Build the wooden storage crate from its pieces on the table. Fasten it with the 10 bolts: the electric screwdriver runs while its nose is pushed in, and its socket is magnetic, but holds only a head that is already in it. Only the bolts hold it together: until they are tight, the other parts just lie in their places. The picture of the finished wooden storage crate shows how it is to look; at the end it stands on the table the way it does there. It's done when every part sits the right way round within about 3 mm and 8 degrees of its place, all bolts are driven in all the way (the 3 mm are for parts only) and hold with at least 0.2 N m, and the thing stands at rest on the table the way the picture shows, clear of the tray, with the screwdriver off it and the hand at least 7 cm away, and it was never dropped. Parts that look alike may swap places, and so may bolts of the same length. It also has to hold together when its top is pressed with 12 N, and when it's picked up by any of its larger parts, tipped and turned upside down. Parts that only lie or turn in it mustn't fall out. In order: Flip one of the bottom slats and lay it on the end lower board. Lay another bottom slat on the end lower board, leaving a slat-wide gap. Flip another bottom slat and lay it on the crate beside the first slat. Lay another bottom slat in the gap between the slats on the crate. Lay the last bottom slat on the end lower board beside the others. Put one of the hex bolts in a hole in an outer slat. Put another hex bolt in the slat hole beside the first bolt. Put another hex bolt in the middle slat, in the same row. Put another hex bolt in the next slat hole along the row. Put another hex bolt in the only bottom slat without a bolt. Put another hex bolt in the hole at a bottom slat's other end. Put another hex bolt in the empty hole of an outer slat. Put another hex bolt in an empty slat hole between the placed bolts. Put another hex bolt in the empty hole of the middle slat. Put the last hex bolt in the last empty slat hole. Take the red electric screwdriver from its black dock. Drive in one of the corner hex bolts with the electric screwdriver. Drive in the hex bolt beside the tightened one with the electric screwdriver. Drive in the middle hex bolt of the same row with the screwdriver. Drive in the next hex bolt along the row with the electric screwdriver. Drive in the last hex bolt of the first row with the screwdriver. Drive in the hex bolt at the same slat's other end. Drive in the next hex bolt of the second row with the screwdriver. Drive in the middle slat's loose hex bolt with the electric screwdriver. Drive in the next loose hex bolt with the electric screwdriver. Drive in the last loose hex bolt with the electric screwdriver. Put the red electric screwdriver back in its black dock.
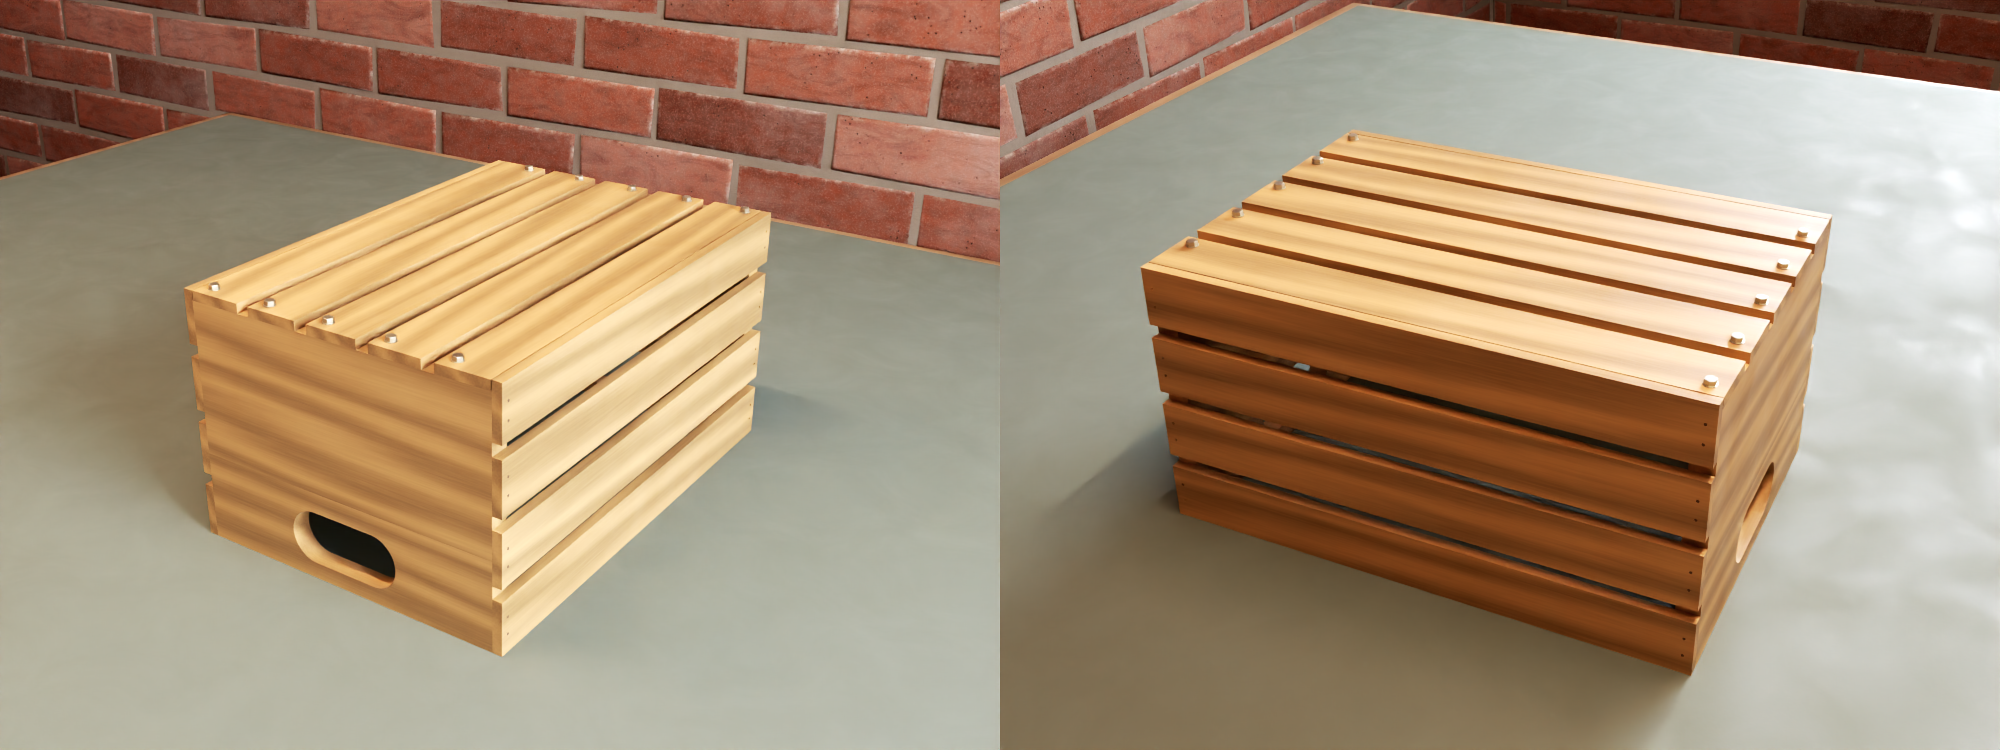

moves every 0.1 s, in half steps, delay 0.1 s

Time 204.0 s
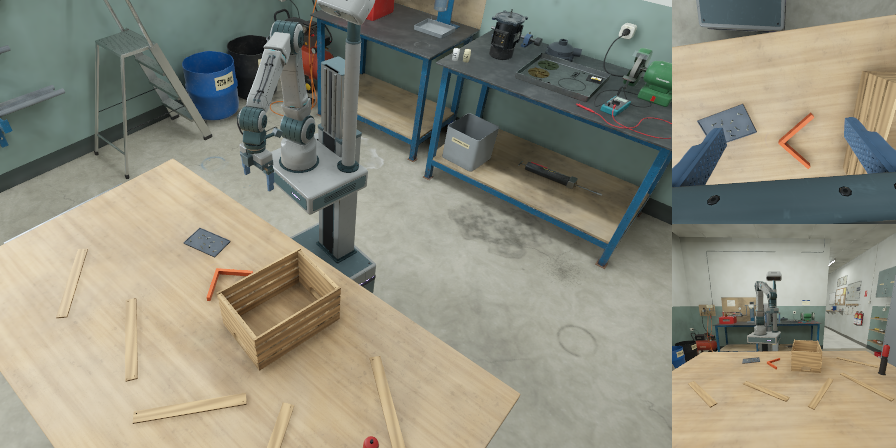C544 R440763572499600500574501433110e459674651

R483500506 B518502548
R483500506500504500500 B516502542
R480500506500506500500 B513501535
R478500506500506500500 B511501528
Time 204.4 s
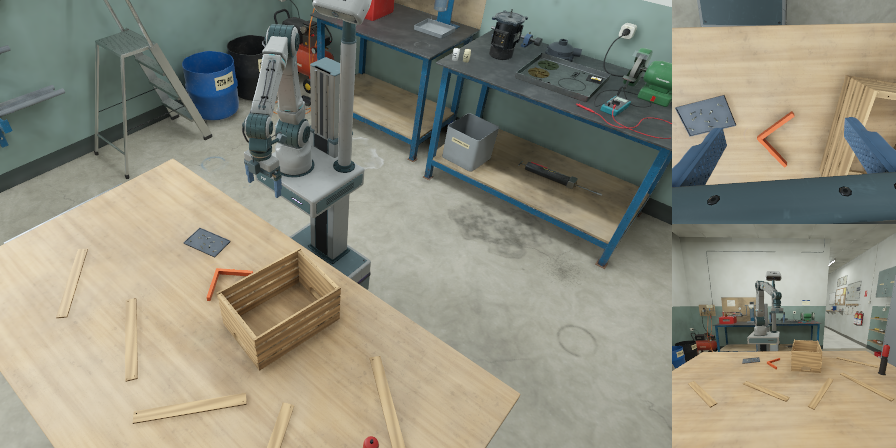C544 R445763563499600500580501440110e457674645

R476500505500506500500 B508501520
R476500505500508500500 B505501515
R476500505500508500500 B502501508
R478500506500506500500
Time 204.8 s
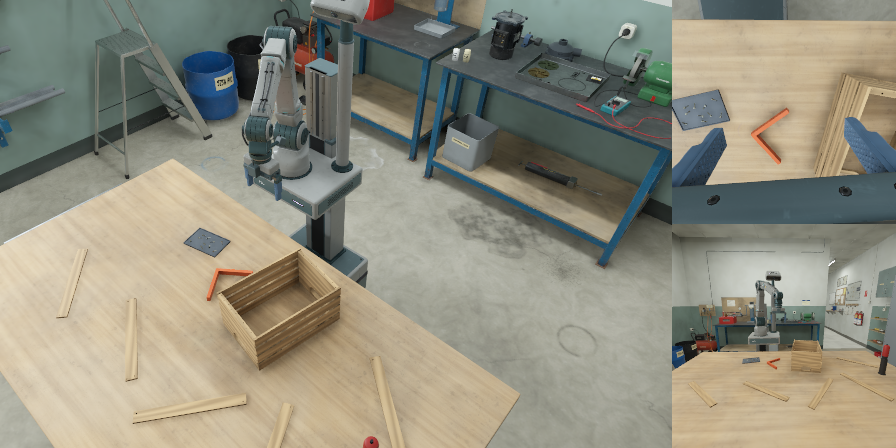C544 R444763561499600500580501440110e456674643

R480498506500504500500
R486500503
R493500502500502500500
R496500502
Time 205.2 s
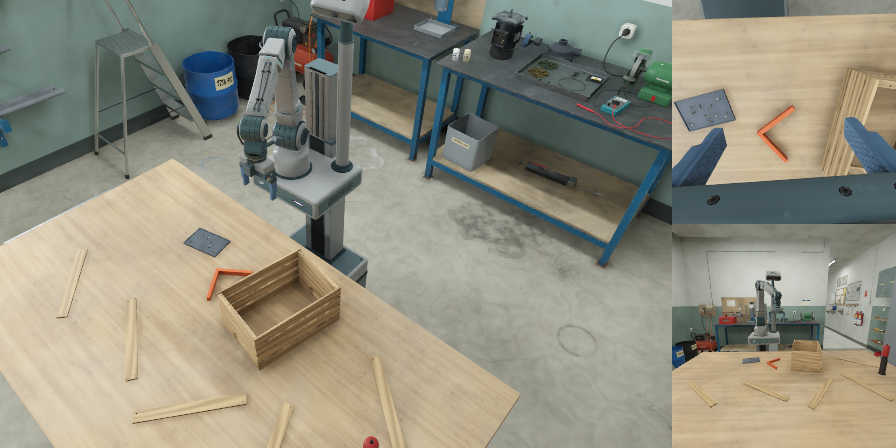C544 R440763562499600500579501438110e455674643

hold
hold
hold
R499500501
hold
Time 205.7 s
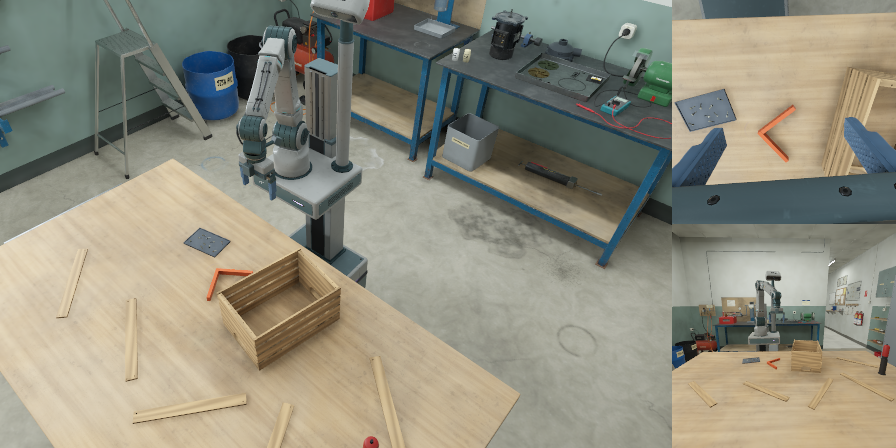C544 R440763562499600500578501438110e455674643

R500500500 B500500500
hold
hold
hold
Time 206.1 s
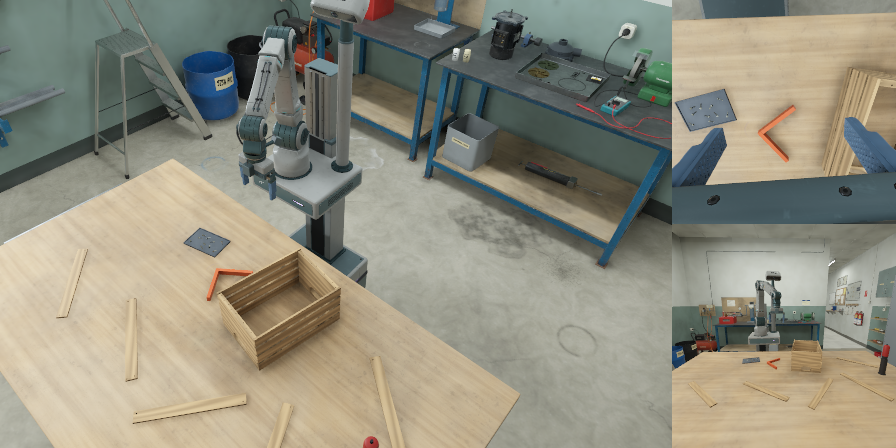C544 R440763562499600500578501438110e455674643

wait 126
R496502499
R484510493497496500500
R466520484493492499493
R444534472489486498500
R425544463486480495489
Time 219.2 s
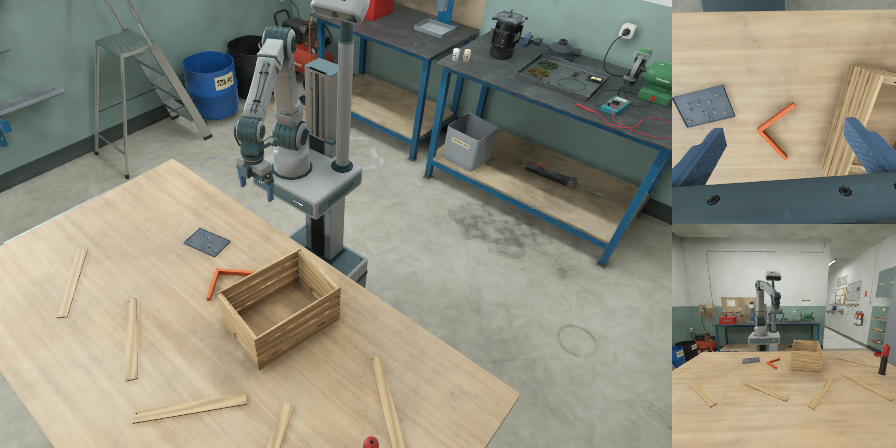C544 R436765560500600497581498441103e453675641

R412556456484478496500
R407562454483476498495
R408562455482476499500
R408560458479478499494
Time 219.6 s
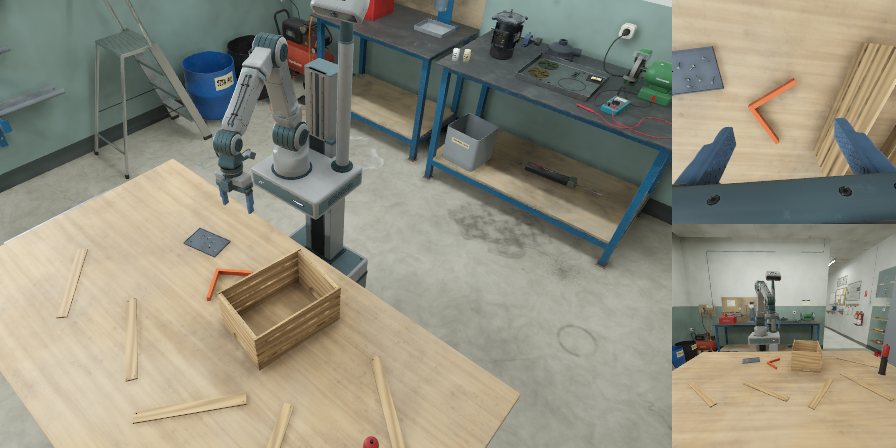C544 R419777551504599487589490455092e444678630

R409556456479478499500
R408554455480478501495
R407556454480476501500
R405558455479476502494
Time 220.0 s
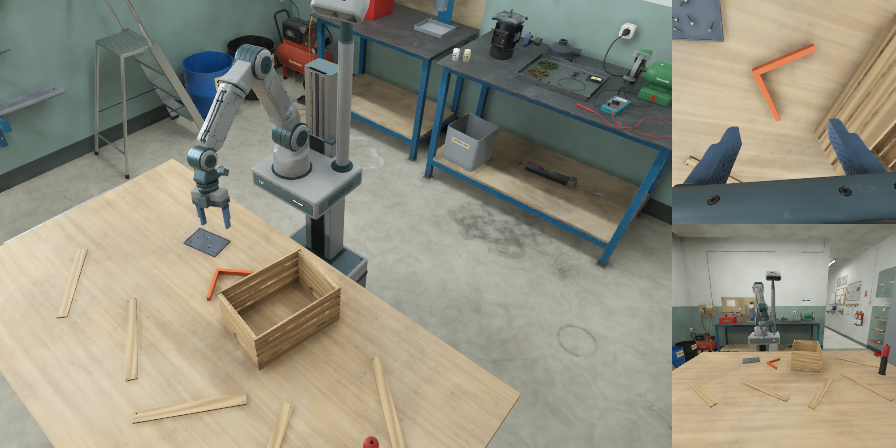C544 R398790541508596473595484474081e430685621

R404556456479478502500
R407554454479478505495
R408556455479478505500
R408558455479478505494
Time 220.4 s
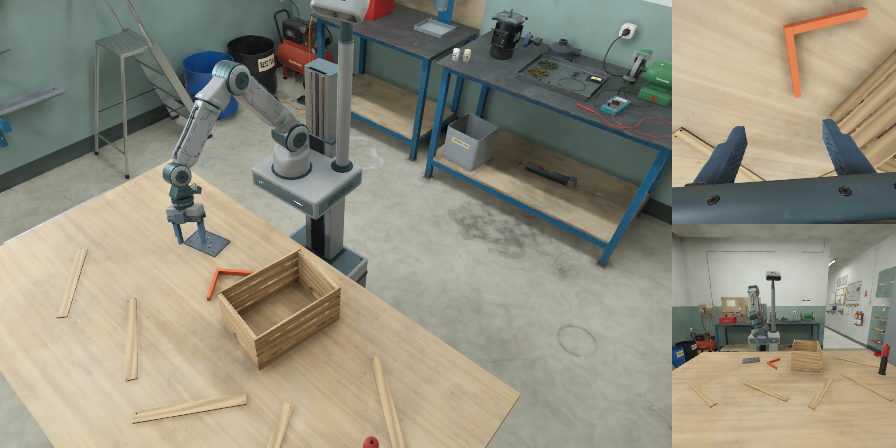C544 R382800533511592463598484489070e411697615

R407558456479480505500
R408558455478480506495
R407556456478480506500
R404554459478480506494
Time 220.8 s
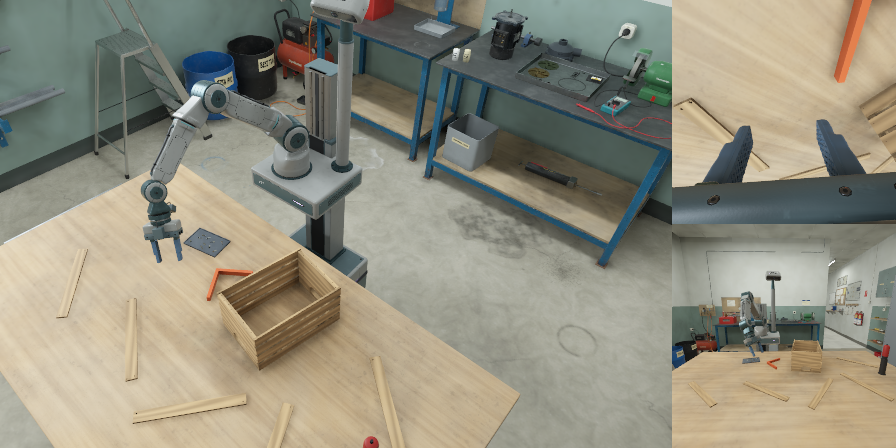C544 R363812524514587452599487506059e393715613

R402556458478480506500
R407558456476482508495
R409556453478482509500
R418552456479484508500
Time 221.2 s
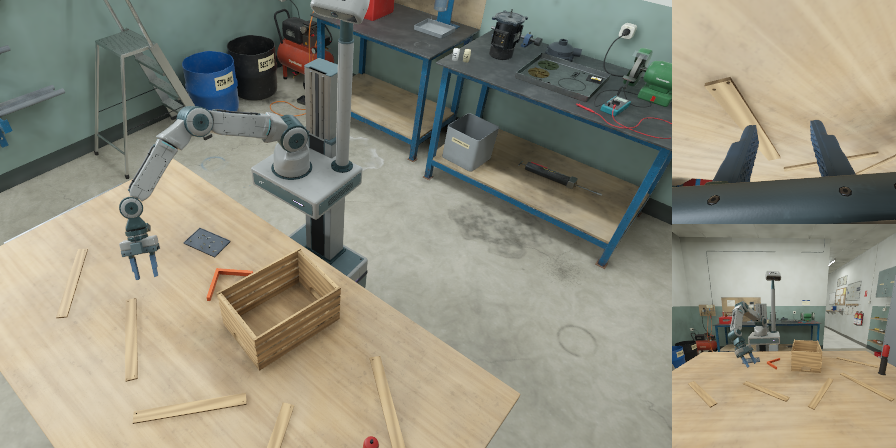C544 R344823516518579442598493521048e380740611

R441546469483488506500
R465540481489492506500
R484524491
R493514493499500501503
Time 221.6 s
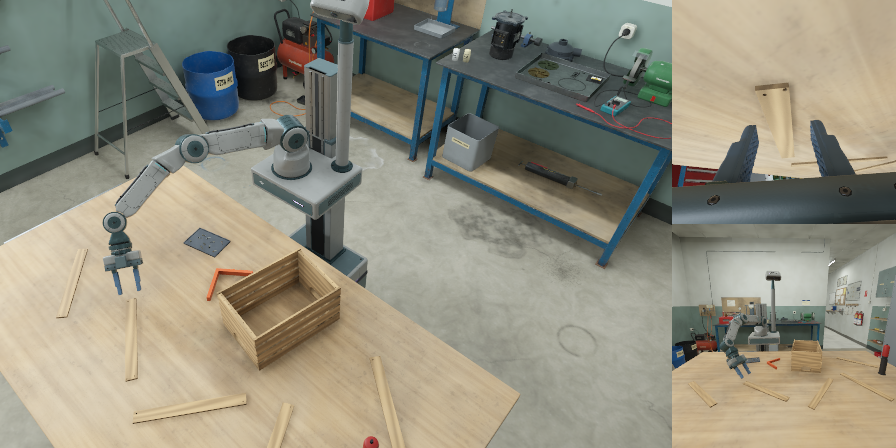C544 R333832510520574436596500529048e378758608

R496506496
R499502499500500500496
hold
hold
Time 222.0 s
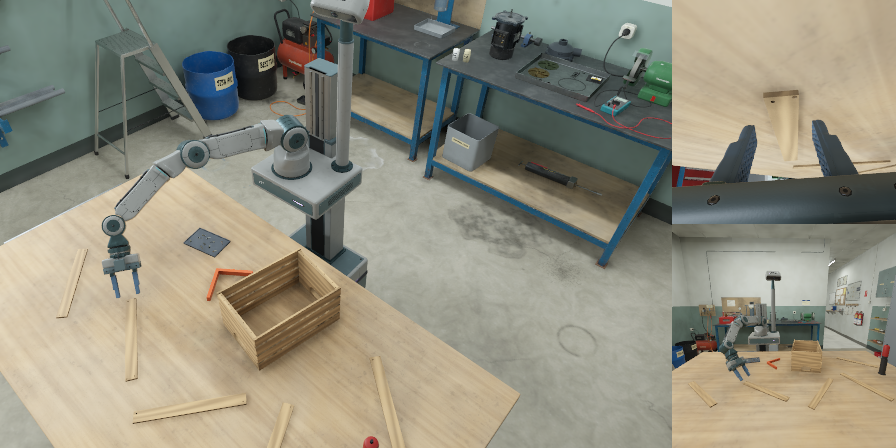C544 R332833510520574436596500529045e378759607

hold
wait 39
R499514501
R497534506
R497540506
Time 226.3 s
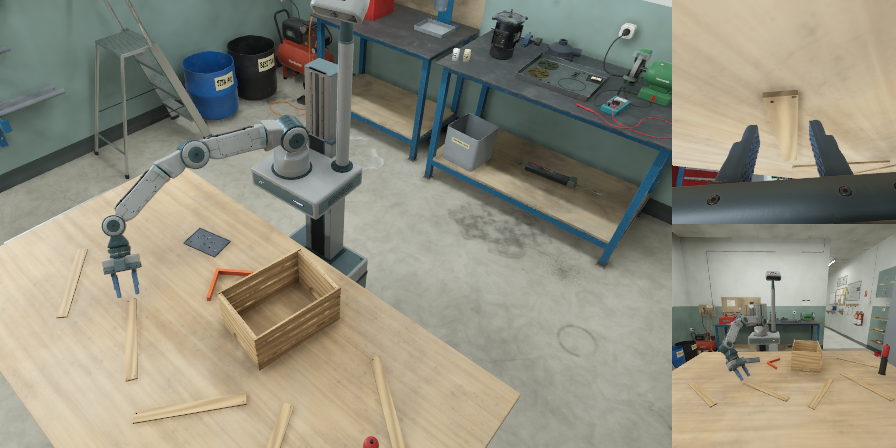C544 R332836510520574436596500529045e378761607

R497530503
R500516500
R501510501
R500504500
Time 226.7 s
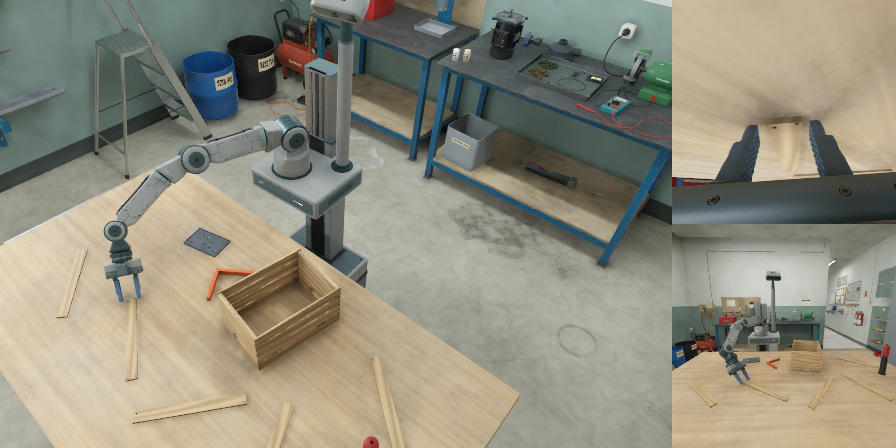C544 R332841510520574436596500529045e378765607

hold
R500500500
hold
hold
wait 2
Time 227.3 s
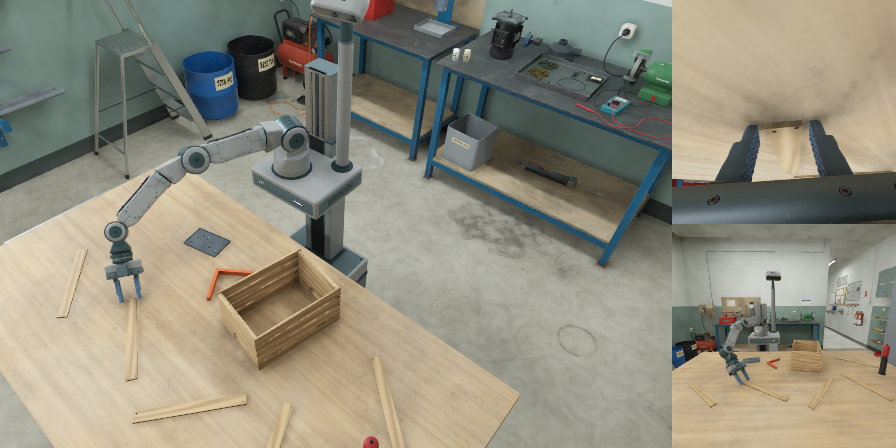C544 R332841510520574436596500529045e378765607

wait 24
R500500500500502500460
R500500500500502500460
R500500500500500500460
R500500500500500500490
R500500500500500500490
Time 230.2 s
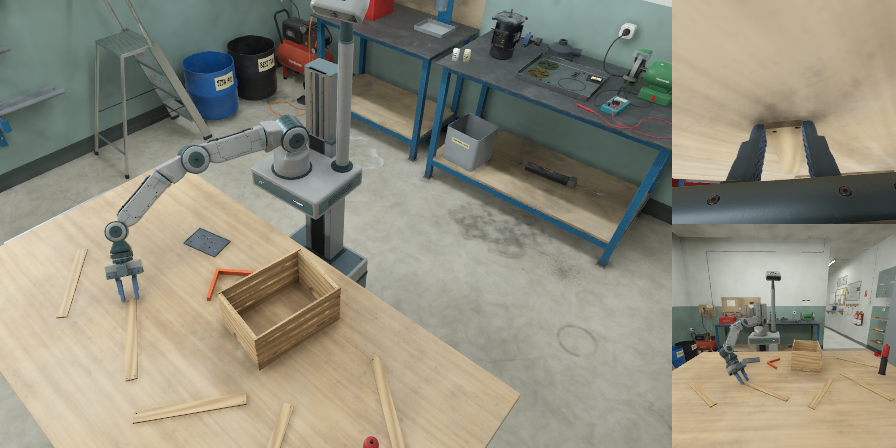C544 R332841510519574436596500529033e378765607

R500500500500500500490
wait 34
R500496500
R501480501
R502460504501500501500
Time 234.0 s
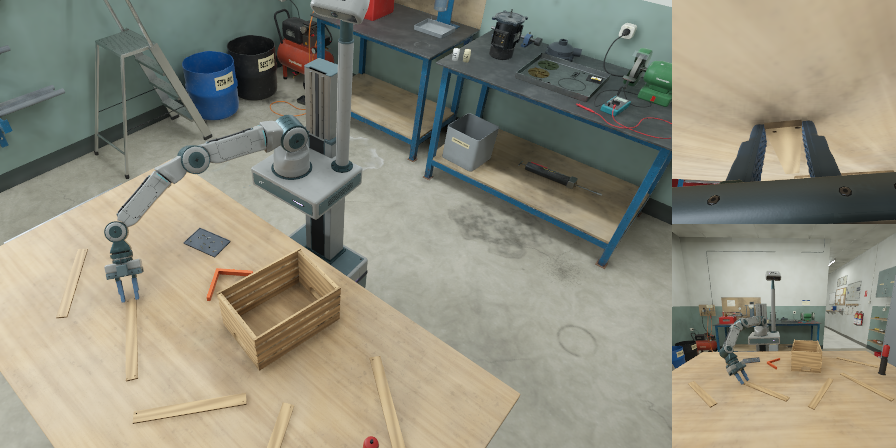C544 R332841510519575436596500529033e378763607

R498436517509498508500
R495420531517498514500
R494406547527498518500
R498402555532496519500
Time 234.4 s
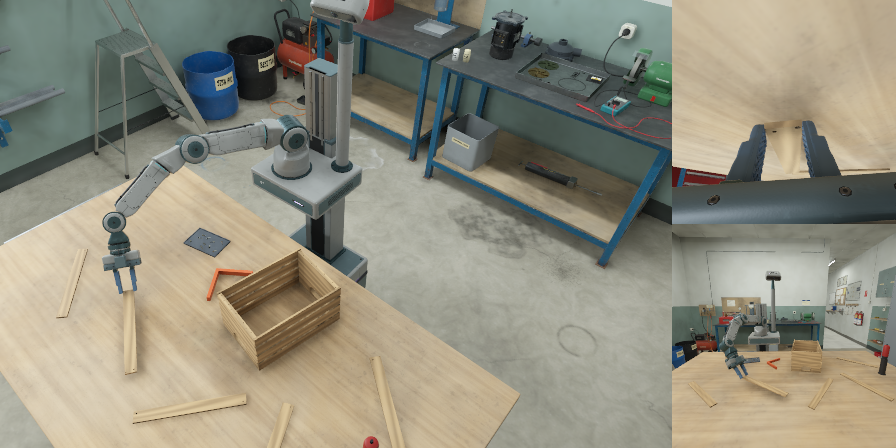C544 R331827515515580442596504529033e380745609

R496402560535494522500
R495406558535496522500
R495408558536496520500
R496410557536496520500
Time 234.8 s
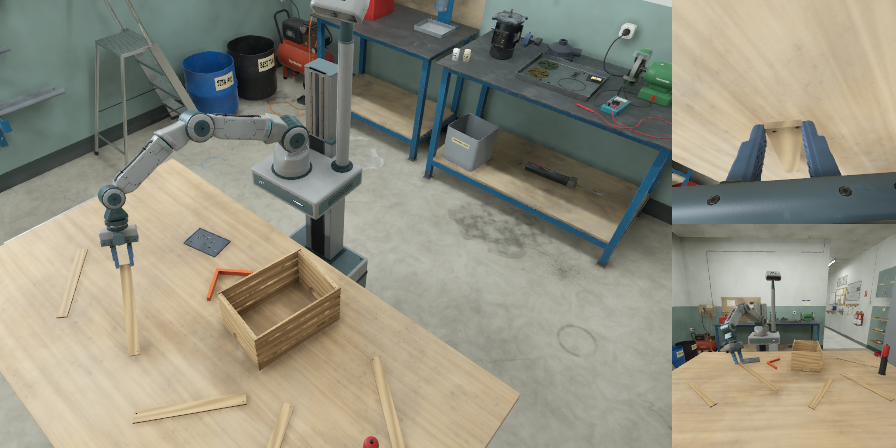C544 R330806528502594466593511534033e389726608

R495412555536494520500
R496414557537494521500
R496418557536496520500
R496424557536496520500
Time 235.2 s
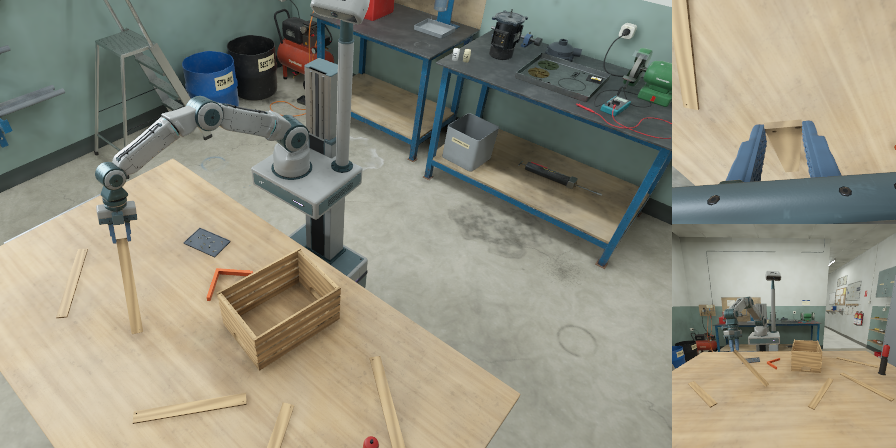C544 R329791538490599487590515540033e398715606

R496432560537496519500
R495438561537494519500
R496440560537494519500
R496442560539496517500
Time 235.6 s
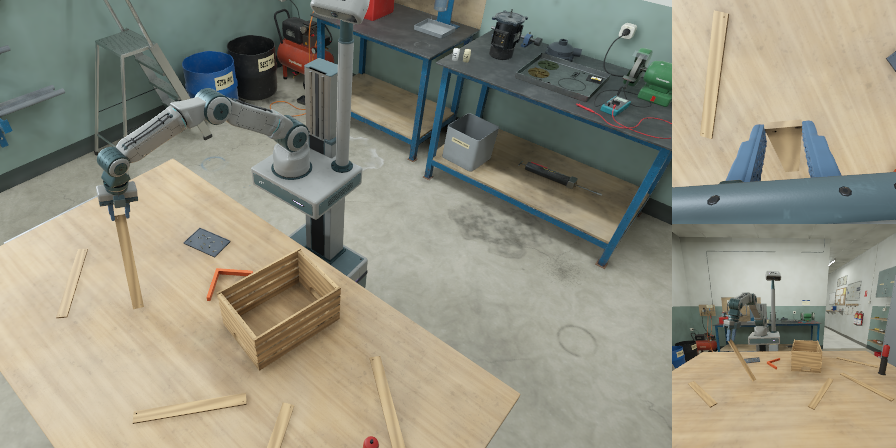C544 R328777550477597510587516547033e405709605

R495450561539496517500
R494458562539496517500
R495464564537496516500
R496470560537496516500
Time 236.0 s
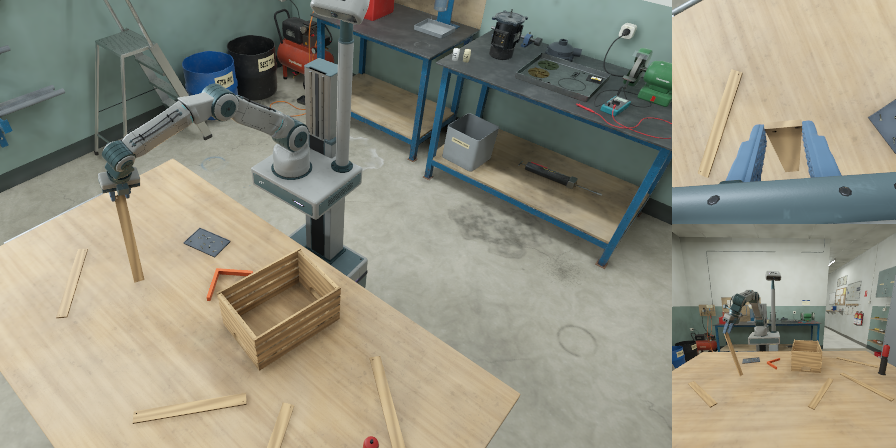C544 R327767562465587534584513553033e411706604

R495478558537496516500
R495486558539496514500
R494494562539498514500
R495502561539498514500
